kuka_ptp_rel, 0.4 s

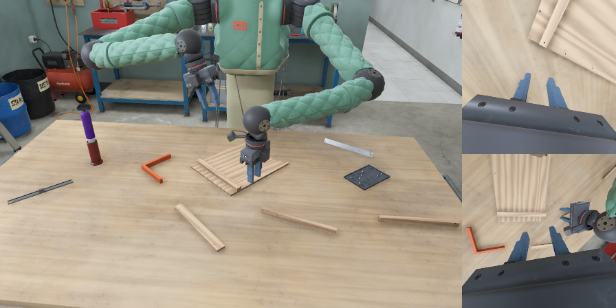R joints 70 45 -66 116 -100 82 91, 726 -96 289, 16 35 -92, 38 84 38, 41. L joints 68 27 -77 85 70 -90 115, 855 64 92, -1 0 -100, -86 50 1, 33. Torso joints 706. Base. Camera 1798 81 760, -85 -9 -53, -10 99 0

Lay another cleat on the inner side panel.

R: PTP_REL {A1 -1.00, A2 -8.19, A3 -0.63, A4 -5.80, A5 -4.78, A6 -4.48, A7 1.79}
L: PTP_REL {A1 0.66, A2 1.70, A3 1.44, A4 -8.46, A5 0.89, A6 1.51, A7 -4.14}
